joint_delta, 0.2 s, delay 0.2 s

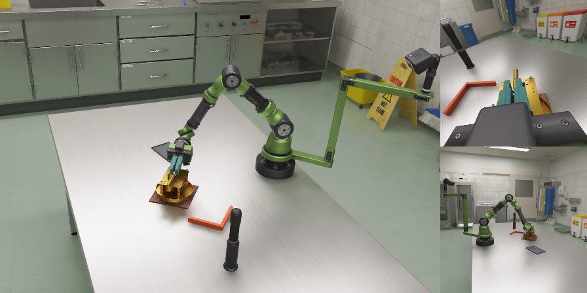R joints 59 42 -8 112 -55 -93 57, 370 -307 118, 95 22 -22, 22 -97 -1, 8. Camera 1715 333 1079, -82 -28 -50, -36 93 7

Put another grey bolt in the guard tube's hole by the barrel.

R500500500500500500500508
